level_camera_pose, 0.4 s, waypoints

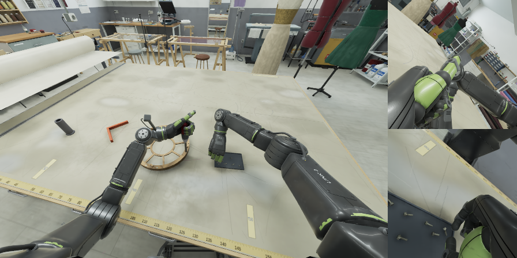R 127 581 359, -1 100 -8, -24 -8 -97, 3, tips 18 34 107, 18 60 108, 6 43 74, -10 41 66, -21 39 60. L 18 390 378, 93 4 -38, -38 5 -93, 0, tips 65 -95 79, 23 -33 65, 5 -31 66, -11 -31 67, -29 -45 76. Base. Head 0 45. Camera 1367, 0 71 70, 100 0 0
R532645340499600492476492403003t500500500i500500500m500500500r500500500l500500500 L505598344593504462462505407000t500500500i500500500m500500500r500500500l500500500 B500500500 E500500

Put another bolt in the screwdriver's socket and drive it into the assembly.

R532645340499600492476492403004r500500499 L504599345593504462462504407000t499499500i500497496m500495494r499497495l500500498
